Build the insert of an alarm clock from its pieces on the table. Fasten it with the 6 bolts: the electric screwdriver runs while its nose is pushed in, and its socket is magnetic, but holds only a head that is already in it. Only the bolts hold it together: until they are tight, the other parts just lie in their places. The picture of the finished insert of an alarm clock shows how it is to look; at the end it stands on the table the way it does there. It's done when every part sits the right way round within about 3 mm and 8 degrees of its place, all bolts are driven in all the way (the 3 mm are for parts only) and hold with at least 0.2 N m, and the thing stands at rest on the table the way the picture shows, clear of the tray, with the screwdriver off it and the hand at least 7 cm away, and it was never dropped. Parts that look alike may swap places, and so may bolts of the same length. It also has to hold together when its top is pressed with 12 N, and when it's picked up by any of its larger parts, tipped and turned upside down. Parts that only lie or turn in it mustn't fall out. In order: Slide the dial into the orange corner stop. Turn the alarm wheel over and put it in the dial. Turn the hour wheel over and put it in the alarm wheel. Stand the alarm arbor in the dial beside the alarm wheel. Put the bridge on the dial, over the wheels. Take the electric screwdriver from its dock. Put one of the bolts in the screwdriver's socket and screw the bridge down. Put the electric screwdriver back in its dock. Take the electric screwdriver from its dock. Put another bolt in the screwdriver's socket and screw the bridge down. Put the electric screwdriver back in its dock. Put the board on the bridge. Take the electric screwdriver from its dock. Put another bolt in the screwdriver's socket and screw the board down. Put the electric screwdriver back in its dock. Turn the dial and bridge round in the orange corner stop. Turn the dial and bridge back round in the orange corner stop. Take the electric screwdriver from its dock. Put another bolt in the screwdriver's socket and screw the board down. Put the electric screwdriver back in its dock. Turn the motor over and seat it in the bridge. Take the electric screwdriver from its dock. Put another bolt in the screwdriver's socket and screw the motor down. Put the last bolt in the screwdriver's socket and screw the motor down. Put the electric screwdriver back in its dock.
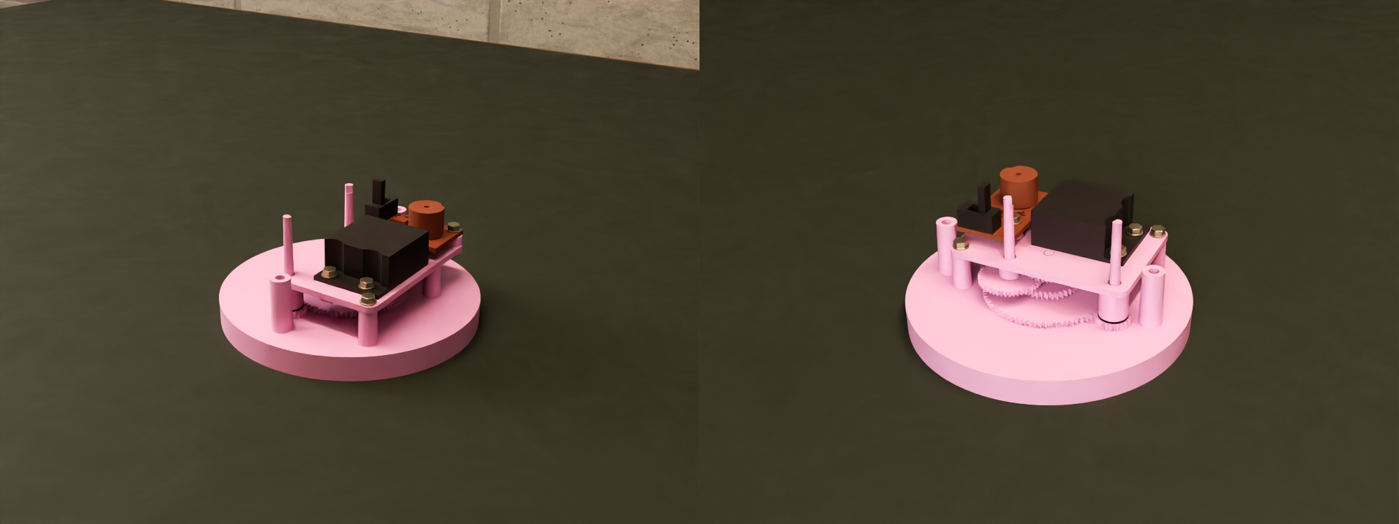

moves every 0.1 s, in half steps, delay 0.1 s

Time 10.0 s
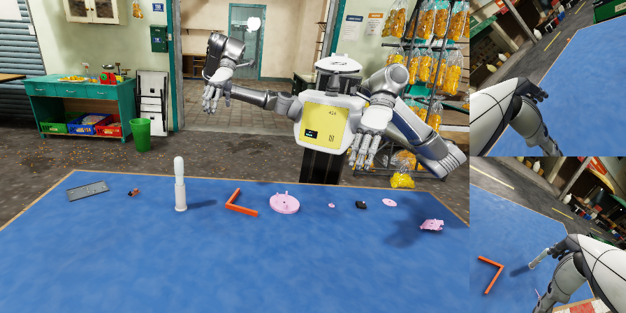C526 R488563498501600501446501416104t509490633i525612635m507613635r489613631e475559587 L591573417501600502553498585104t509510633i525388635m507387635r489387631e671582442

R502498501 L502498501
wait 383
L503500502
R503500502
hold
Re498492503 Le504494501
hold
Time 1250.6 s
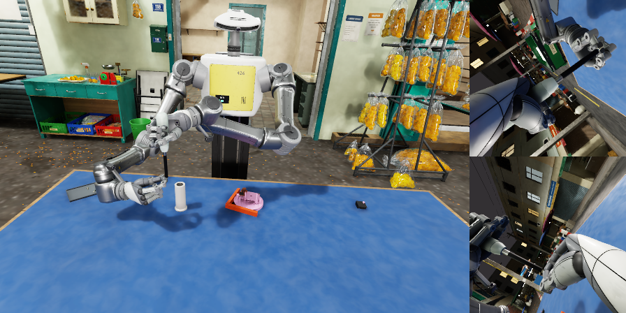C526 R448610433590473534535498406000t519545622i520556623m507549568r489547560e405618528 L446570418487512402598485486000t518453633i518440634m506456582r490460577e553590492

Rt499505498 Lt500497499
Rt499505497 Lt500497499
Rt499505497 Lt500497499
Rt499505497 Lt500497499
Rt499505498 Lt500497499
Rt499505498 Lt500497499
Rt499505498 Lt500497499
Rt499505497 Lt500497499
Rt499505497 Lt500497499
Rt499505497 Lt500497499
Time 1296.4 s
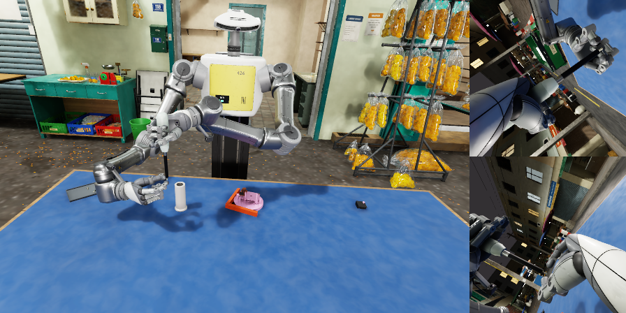C526 R448610433590473534535498406011t517532622i518571624m507547580r489544571e405617527 L446570418487512402598485486000t518453633i518440634m507457581r490461577e553590492

Lt500497499
Lt500497499
R502496504 Lt500497499
R500496503 Lt500497499
R496498499 Lt500497499
R488500496 Lt500497499
R480504493499500502500 Lt500497499
R482502495498498503500t500497500i500502500 L507498505t500497499
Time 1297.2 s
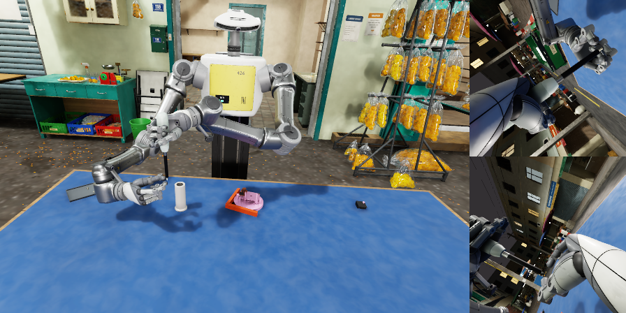C526 R446610432590472534535498406012t516531622i518571624m507547580r489544571e405617526 L446570418487512402598485486000t518453633i518440634m507457581r490461577e553590492

R495498504495496511500t499494500i499506500 L516502511t500497499
R516492516492494519500t499491500i499509500 L532510520t500497499
R538486526487492525500t498489501i498510501 L556518535t500497499
R552484534487490530500t498489504i499510504 L574524547502498501500t500497499
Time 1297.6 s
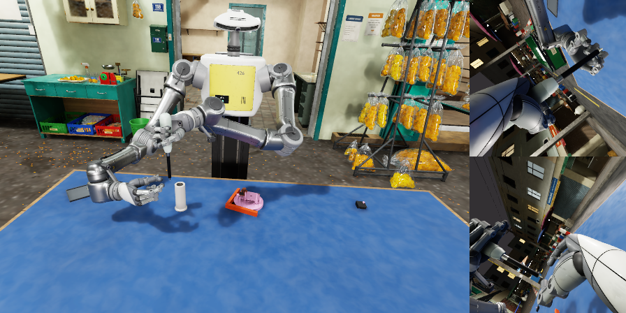C526 R445611432591480537538497407020t516526622i517577624m507547580r489544571e402614525 L449572420487512402598485486000t518453633i518440634m507457581r490461577e557592493

R559490538485490531500t497489507i499511507 L584530551t500497499
R560496540484488533500t498491507i500508507 L585532552502498501500t500497499
R562506541484488533500t499495504 L585530552t500497499
R560512540485490531500t499497502 L587530554500498500500t500497499
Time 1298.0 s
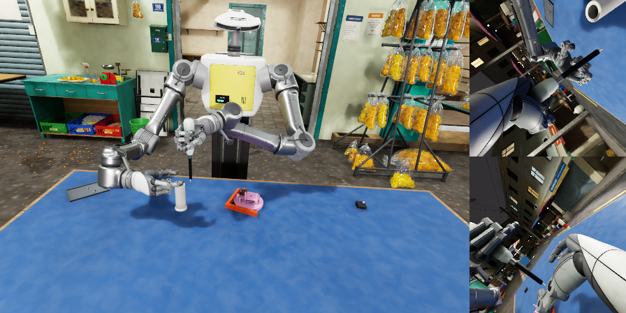C526 R457610440589506545545497411041t513512629i516590631m507547580r489544571e400616528 L466578430488512401598486486000t518453633i518440634m507457581r490461577e573601500

R561514538485490531500t500501500 L587530554499498502500t500497499m500499495
R561516538484488533500t500500501e494494498 L588534552t500497499
R562518536484488533500 L587536551502496501500t500497499
R562522536484488533500t500499500 L585536550t500497499
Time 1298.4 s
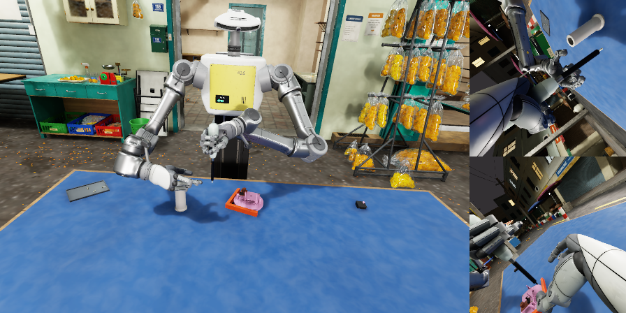C526 R469615448580532550553499415042t512511631i516591632m507547580r489544571e399616530 L484585442488511401598487487000t518453633i518440634m507457581r490461576e591608513

R561520538484488530500 L585536550t500497499
R561516538485490531500 L585536550499498502500t500497499
R563514539484490533500 L580538546t500497499
R565518540484488533500 L569536538t500497499
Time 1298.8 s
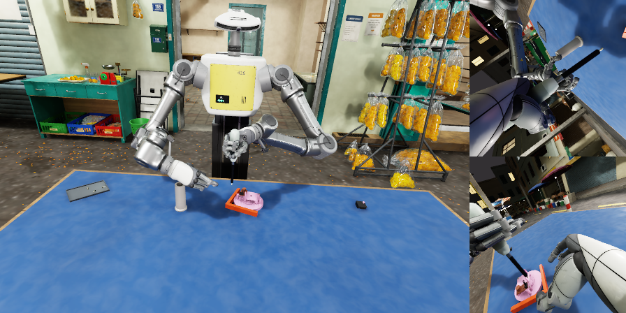C526 R482620456566555551560504420043t512510631i516591632m507547580r489544571e400616529 L502593452490511401599488488000t518453633i518440634m507457581r490461576e608612531

R565528540485488531500 L552536527502498501500t500497499m500499495
R564536537484490530500 L533530516t500497499
R561544535484490530500 L515522510t500497499
R553548532487490530500 L504512505t500497499
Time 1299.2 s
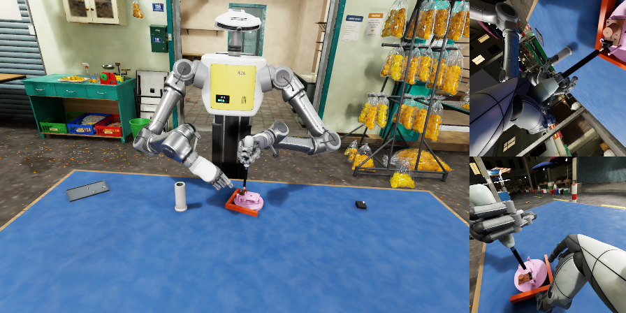C526 R495627464546575549565510424043t512510631i516591632m507547580r489544571e404616525 L514601458490511401599489489000t518453633i518440634m507458581r490461576e617613546

R543546525490492522500 Lt500497499
R530542516492494514500 Lt500497499
R514534512495498507500 Lt500497499
R503522507498500503500 Lt500497499
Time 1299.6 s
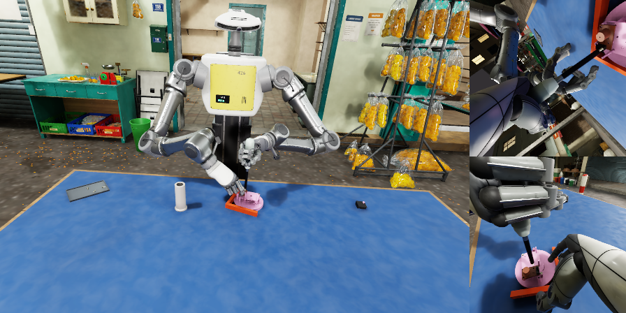C526 R505638469529585545567515428043t512510631i516591632m507547580r489544571e411617523 L515603459490511401599489489000t518453633i518440634m507458581r490461576e617614548

R498512506 Lt500497499
L498498503t500497499
Lt500497499
Lt500497499
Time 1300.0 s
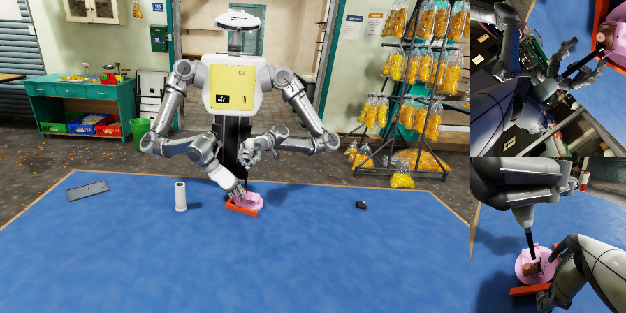C526 R505641470528585544567516428043t512510631i516591632m507547580r489544571e411618525 L515603459491511401599489489000t518453633i518440634m507458581r490461576e617614548

Lt500497499
Lt500497499
Lt500497499
Lt500497499
Lt500497499
Lt500497499
Lt500497499
Lt500497499
Lt500497499
Lt500497499
Lt500497499
Lt500497499
Lt500497499
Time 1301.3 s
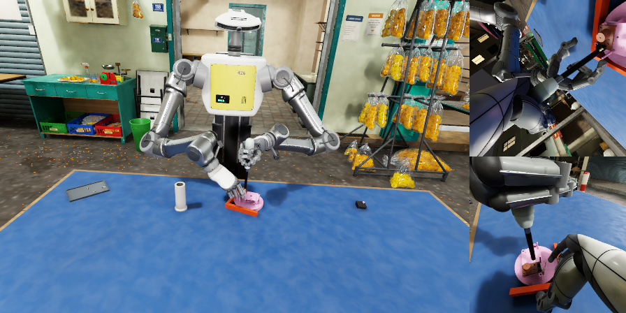C526 R505641470528585544567516428043t512510631i516591632m507547580r489544571e411618525 L515603459491511401599489489000t518453633i518440634m507458581r490461576e617614548

Lt500497499
Lt500497499
Lt500497499
Lt500497499
Lt500497499
Lt500497499
Lt500497499
Lt500497499
Lt500497499
Lt500497499
Lt500497499
Lt500497499
Lt500497499
Lt500497499
Lt500497499
Lt500497499
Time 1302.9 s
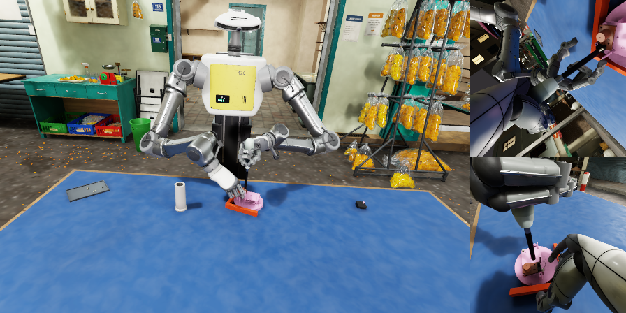C526 R505641470528585544567516428043t512510631i516591632m507547580r489544571e411618525 L515603459491511401599489489000t518453633i518440634m507458581r490461576e617614548

Lt500497499
Lt500497499
Lt500497499
Lt500497499
Lt500497499
Lt500497499
Lt500497499
Lt500497499
Lt500497499
Lt500497499
Lt500497499
Lt500497499
Lt500497499
Lt500497499
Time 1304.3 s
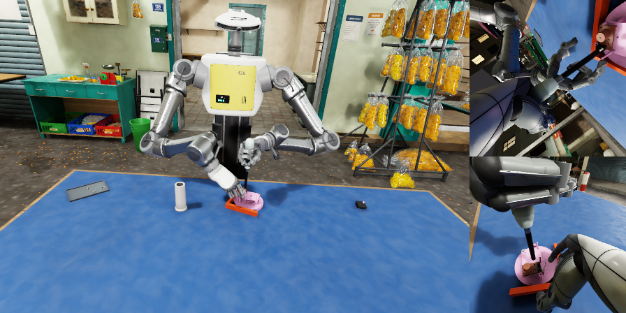C526 R505641470528585544567516428043t512510631i516591632m507547580r489544571e411618525 L515603459491511401599489489000t518453633i518440634m507458581r490461576e617614548

Lt500497499
Lt500497499
Lt500497499
Lt500497499
Lt500497499
Lt500497499
Lt500497499
Lt500497499
Lt500497499
Lt500497499
Lt500497499
Lt500497499
Lt500497499
Lt500497499
Lt500497499
Lt500497499
Lt500497499
Lt500497499
Lt500497499
Lt500497499
Lt500497499
Lt500497499
Lt500497499
Lt500497499
Lt500497499
Lt500497499
Lt500497499
Lt500497499
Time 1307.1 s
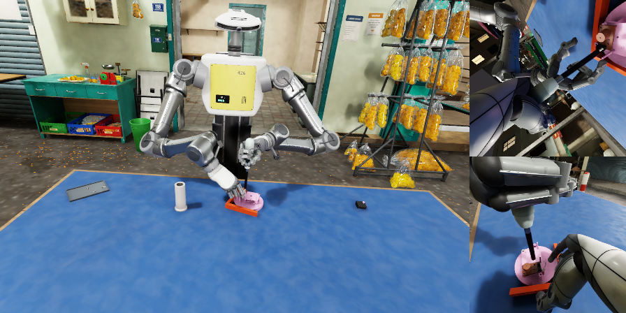C526 R505641470528585544567516428043t512510631i516591632m507547580r489544571e411618525 L515603459491511401599489489000t518453633i518440634m507458581r490461576e617614548

Lt500497499
Lt500497499
Lt500497499
Lt500497499
Lt500497499
Lt500497499
Lt500497499
Lt500497499
Lt500497499
Lt500497499
Lt500497499
Lt500497499
Lt500497499
Lt500497499
Lt500497499
Lt500497499
Lt500497499
Lt500497499
Lt500497499
Lt500497499
Lt500497499
Lt500497499
Lt500497499
Lt500497499
Lt500497499
Lt500497499
Lt500497499
Lt500497499
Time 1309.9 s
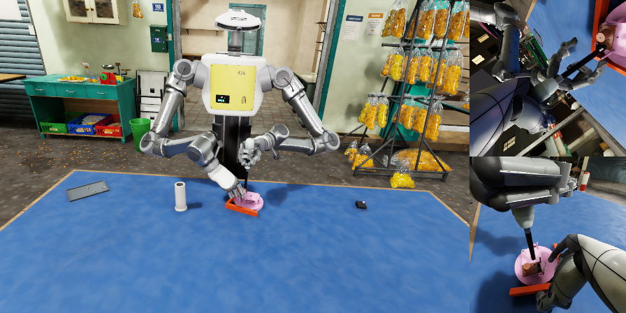C526 R505641470528585544567516428043t512510631i516591632m507547580r489544571e411618525 L515603459491511401599489489000t518453633i518440634m507458581r490461576e617614548

Lt500497499
Lt500497499
Lt500497499
Lt500497499
Lt500497499
Lt500497499
Lt500497499
Lt500497499
Lt500497499
Lt500497499
Lt500497499
Lt500497499
L498500503t500497499
L499502504t500497499
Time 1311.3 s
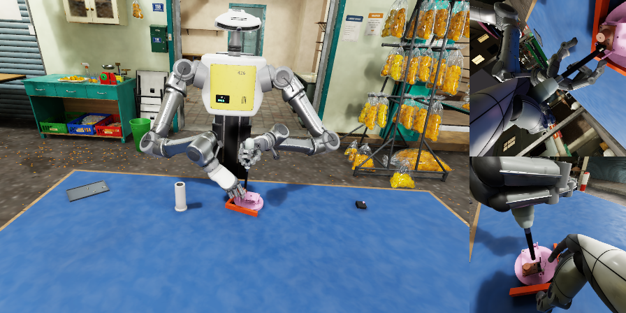C526 R505641470528585544567516428043t512510631i516591632m507547580r489544571e411618525 L515603459491511401599489489000t518453633i518440634m507458581r490461576e617614548

L500504503t500497499
L500506503t500497499
L500506503t500497499
L500506503t500497499
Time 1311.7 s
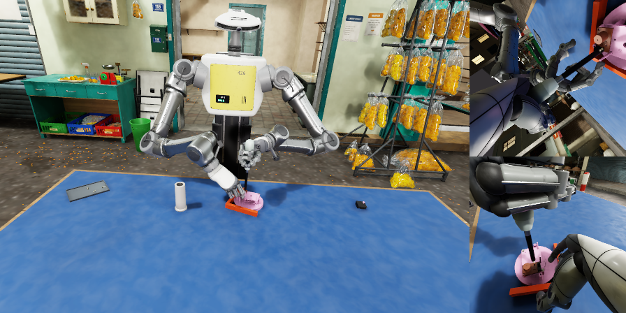C526 R505641470528585544567516428043t512510631i516591632m507547580r489544571e411618525 L515605459491511401599489489000t518453633i518440634m507458581r490461576e616615549

L499506502t500497499
Lt500497499
Lt500497499
L498498503t500497499
Lt500497499
Lt500497499
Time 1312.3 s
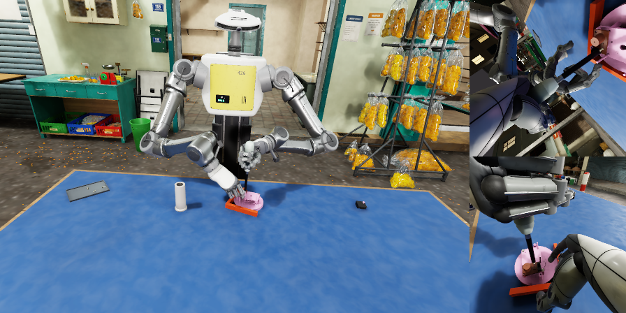C526 R505641470528585544567516428043t512510631i516591632m507547580r489544571e411618525 L515606459491511401599489489000t518453633i518440634m507458581r490461576e616616550

Lt500497499
Lt500497499
Lt500497499
Lt500497499
Lt500497499
Lt500497499
Lt500497499
Lt500497499
Lt500497499
Lt500497499
Lt500497499
Lt500497499
Lt500497499
Lt500497499
Lt500497499
Lt500497499
Lt500497499
Lt500497499
Lt500497499
Lt500497499
Lt500497499
Lt500497499
Lt500497499
L499498502t500497499
L497498500t500497499
Lt500497499
Lt500497499
Lt500497499
Lt500497499
Lt500497499
Lt500497499
Lt500497499
Lt500497499
Lt500497499
Lt500497499
Lt500497499
Lt500497499
Lt500497499
Lt500497499
Lt500497499
Lt500497499
Lt500497499
Lt500497499
Lt500497499
Lt500497499
Lt500497499
Lt500497499
Lt500497499
Lt500497499
Lt500497499
Lt500497499
Lt500497499
Lt500497499
Lt500497499
L498500503t500497499
Lt500497499
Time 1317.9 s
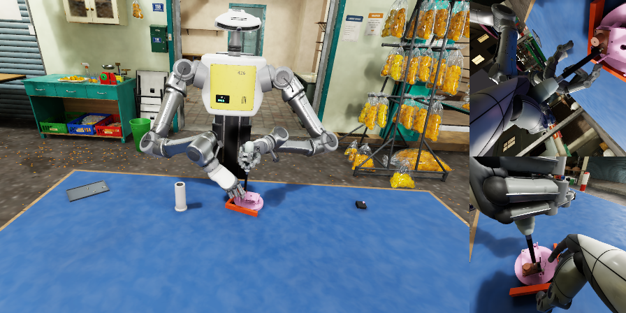C526 R505641470528585544567516428043t512510631i516591632m507547580r489544571e411618525 L515606459491511401599489489000t518453633i518440634m507458581r490461576e616616550

Lt500497499
Lt500497499
Lt500497499
Lt500497499
Lt500497499
Lt500497499
Lt500497499
Lt500497499
Lt500497499
Lt500497499
Lt500497499
Lt500497499
Lt500497499
Lt500497499
Lt500497499
Lt500497499
Lt500497499
Lt500497499
Lt500497499
Lt500497499
Lt500497499
Lt500497499
Lt500497499
Lt500497499
Lt500497499
Lt500497499
Lt500497499
Lt500497499
L498498503t500497499
Lt500497499
Lt500497499
Lt500497499
L499500502t500497499
Lt500497499
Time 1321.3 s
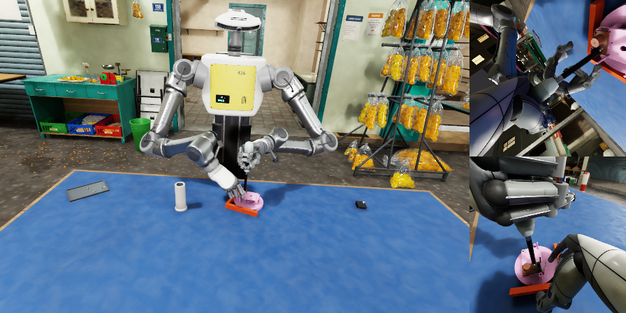C526 R505641470528585544567516428043t512510631i516591632m507547580r489544571e411618525 L514607459491511401599489489000t518453633i518440634m507458581r490461576e615616551

Lt500497499
Lt500497499
Lt500497499
Lt500497499
Lt500497499
Lt500497499
Lt500497499
Lt500497499
Lt500497499
Lt500497499
Lt500497499
Lt500497499
Lt500497499
Lt500497499
Lt500497499
Lt500497499
Lt500497499
Lt500497499
Lt500497499
Lt500497499
Lt500497499
Lt500497499
Lt500497499
Lt500497499
Lt500497499
Lt500497499
Lt500497499
Lt500497499
Lt500497499
Lt500497499
Lt500497499
Lt500497499
L499496502t500497499
L499494502t500497499
Lt500497499
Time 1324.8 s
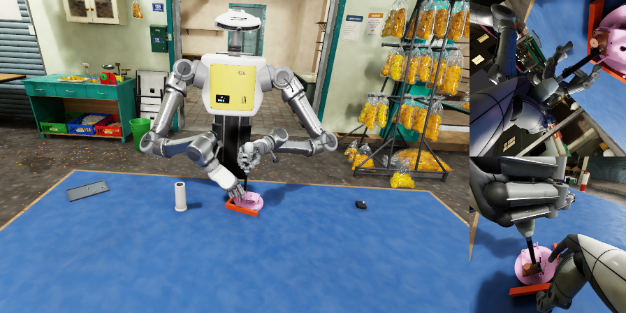C526 R505641470528585544567516428043t512510631i516591632m507547580r489544571e411618525 L514607459491511401599489489000t518453633i518440634m507458581r490461576e615616551

Lt500497499
Lt500497499
Lt500497499
Lt500497499
Lt500497499
Lt500497499
Lt500497499
Lt500497499
Lt500497499
Lt500497499
Lt500497499
Lt500497499
Lt500497499
Lt500497499
Lt500497499
Lt500497499
Lt500497499
Lt500497499
Lt500497499
Lt500497499
Lt500497499
Lt500497499
Lt500497499
Lt500497499
Lt500497499
Lt500497499
Lt500497499
L500498503t500497499
Lt500497499
L500500503t500497499
Lt500497499
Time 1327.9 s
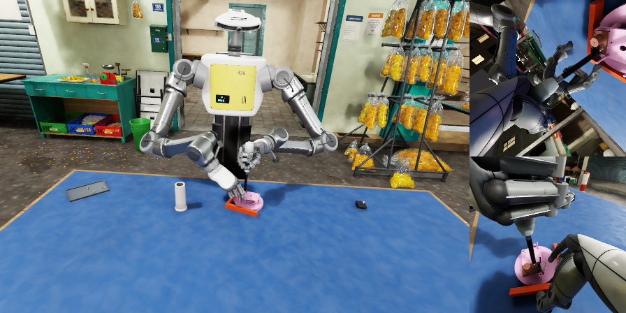C526 R505641470528585544567516428043t512510631i516591632m507547580r489544571e411618525 L514607459490511401599489489000t518453633i518440634m507458581r490461576e615616551

Lt500497499
Lt500497499
L496498502t500497499
Lt500497499
L498498503t500497499
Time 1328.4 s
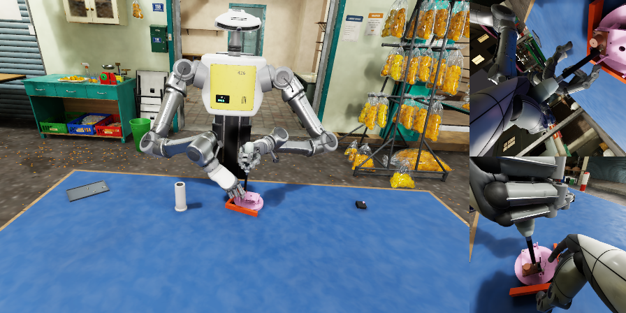C526 R505641470528585544567516428043t512510631i516591632m507547580r489544571e411618525 L514607459491511401599489489000t518453633i518440634m507458581r490461576e615616551

Lt500497499
L500500503t500497499
Lt500497499
L499498502t500497499
Lt500497499
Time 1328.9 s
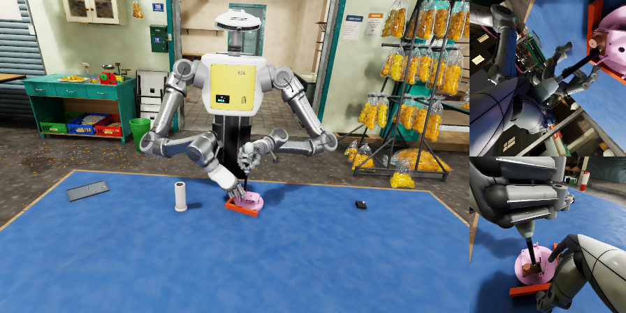C526 R505641470528585544567515428043t512510631i516591632m507547580r489544571e411618525 L514607459490511401599489489000t518453633i518440634m507458581r490461576e615617551

Lt500497499
Lt500497499
Lt500497499
Lt500497499
Lt500497499
Lt500497499
Lt500497499
Lt500497499
Lt500497499
Lt500497499
Lt500497499
Lt500497499
Lt500497499
Lt500497499
Lt500497499
Lt500497499
Lt500497499
Lt500497499
Lt500497499
Lt500497499
Lt500497499
Lt500497499
Lt500497499
Lt500497499
Lt500497499
Lt500497499
Lt500497499
Lt500497499
L500498503t500497499
L502498501t500497499
Lt500497499
Lt500497499
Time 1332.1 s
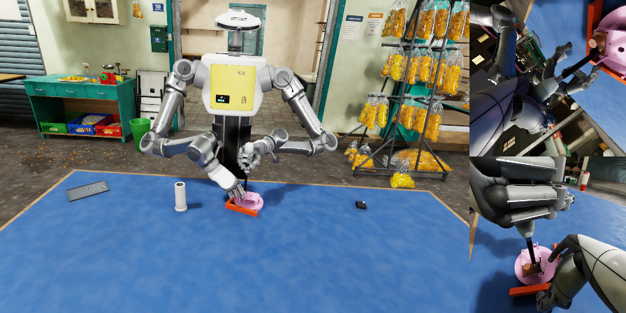C526 R505641470528585544567515428043t512510631i516591632m507547580r489544571e411618525 L515607459491511401599489489000t518453633i518440634m507458581r490461576e615616551

Lt500497499
Lt500497499
Lt500497499
Lt500497499
Lt500497499
Lt500497499
Lt500497499
Lt500497499
Lt500497499
Lt500497499
Lt500497499
Lt500497499
Lt500497499
Lt500497499
Lt500497499
Lt500497499
Lt500497499
Lt500497499
Lt500497499
Lt500497499
Lt500497499
Lt500497499
Lt500497499
Lt500497499
Lt500497499
Lt500497499
Lt500497499
Lt500497499
Lt500497499
L498500503t500497499
Lt500497499
L499500504t500497499
Lt500497499
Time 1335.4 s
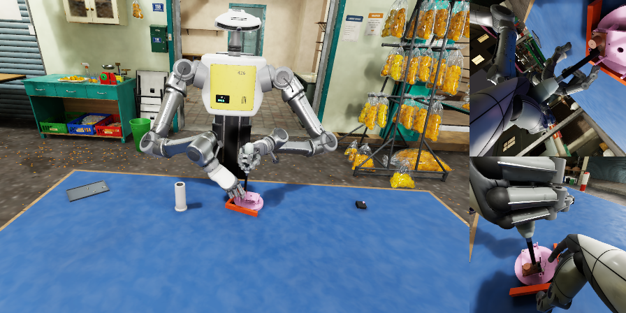C526 R505641470528585544567516428043t512510631i516591632m507547580r489544571e411618525 L515608459491511401599489489000t518453633i518440634m507458581r490461576e615617551

L499500502t500497499
L499500502t500497499
Lt500497499
L500498503t500497499
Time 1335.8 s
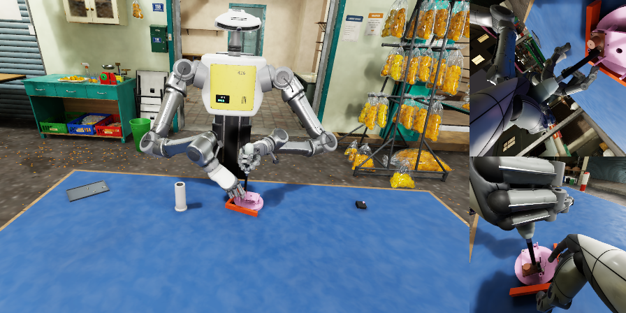C526 R505641470528585544567516428043t512510631i516591632m507547580r489544571e411618525 L515608459491511401599489489000t518453633i518440634m507458581r490461576e615617552

Lt500497499
Lt500497499
Lt500497499
Lt500497499
Lt500497499
Lt500497499
Lt500497499
Lt500497499
Lt500497499
Lt500497499
Lt500497499
Lt500497499
Lt500497499
Lt500497499
Lt500497499
Lt500497499
Lt500497499
Lt500497499
Lt500497499
Lt500497499
Lt500497499
Lt500497499
Lt500497499
Lt500497499
Lt500497499
Lt500497499
Lt500497499
Lt500497499
Lt500497499
Lt500497499
Lt500497499
Lt500497499
Lt500497499
Lt500497499
Lt500497499
Lt500497499
Lt500497499
Lt500497499
Lt500497499
Lt500497499
Lt500497499
Lt500497499
Lt500497499
Lt500497499
Lt500497499
Lt500497499
Lt500497499
Lt500497499
Lt500497499
Lt500497499
Lt500497499
Lt500497499
Lt500497499
Lt500497499
Lt500497499
Lt500497499
Lt500497499
Lt500497499
Lt500497499
Lt500497499
Lt500497499
Lt500497499
Lt500497499
Lt500497499
Lt500497499
Lt500497499
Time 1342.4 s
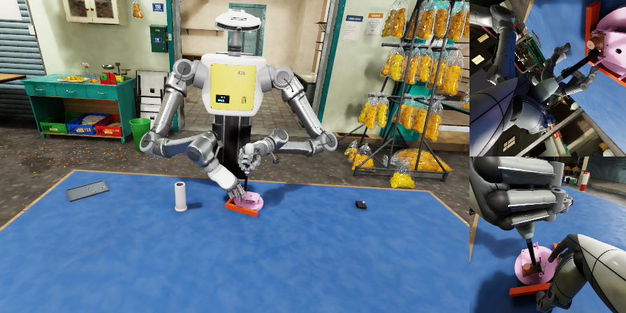C526 R505641470528585544567516428043t512510631i516591632m507547580r489544571e411618525 L515608459491511401599489489000t518453633i518440634m507458581r490461576e615617552

Lt500497499
Lt500497499
Lt500497499
Lt500497499
Lt500497499
Lt500497499
Lt500497499
Lt500497499
Lt500497499
L499494502t500497499
L499488504t500497499
L499482504t500497499
L498476506t500497499
L494472508501502498500t500497499
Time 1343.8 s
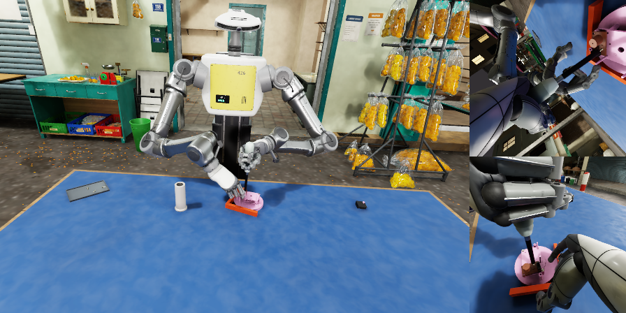C526 R505641470528585544567516428043t512510631i516591632m507547580r489544571e411618525 L515606459490511401599489489000t518453633i518440634m507458581r490461576e616616551

L489474512501506498500t500497499
L486482517501510496500t500497499
L481488523501514496500t500497499
L478494528501518496500t500497499
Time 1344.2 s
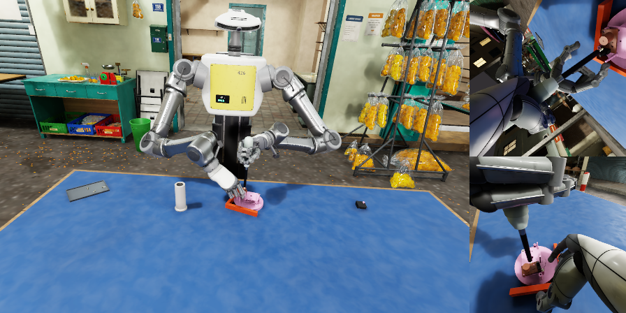C526 R505641470528585544567516428043t512510631i516591632m507547580r489544571e411618525 L513602461487511401598487485000t518453633i518440634m507458581r490461576e618612547

L477498526502516497500t500497499
L485502519502512497500t500497499
L489504512501508498500t500497499
L494502508t500497499
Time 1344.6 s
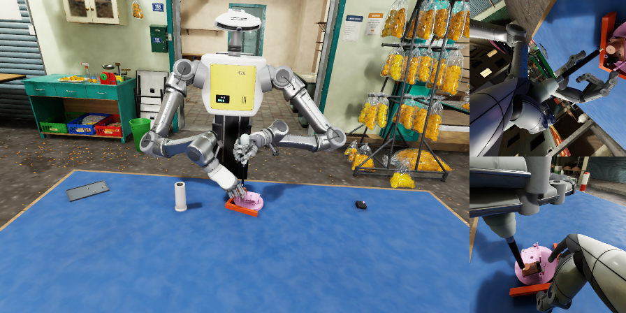C526 R505641470528585544567516428043t512510631i516591632m507547580r489544571e411618525 L508602466477511403596484475000t518453633i518440634m507458581r490461576e621608544

Lt500497499
L498498503501502498500t500497499
Lt500497499
Lt500497499
